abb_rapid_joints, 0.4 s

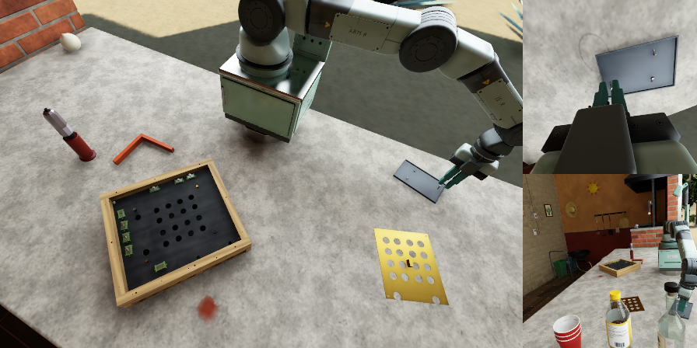R joints -94 81 2 39 -12 64 119, -16 621 45, 16 -6 -98, -33 -94 0, 11. Camera 604 231 644, -51 -19 -84, -44 89 6
MoveAbsJ [-93.9,81.5,1.9,39.0,-12.1,64.2,119.4], vmax, fine, tool0;
g_MoveTo 10.7;

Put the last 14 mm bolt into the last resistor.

MoveAbsJ [-93.9,82.4,1.8,38.2,-12.0,64.1,119.3], vmax, fine, tool0;
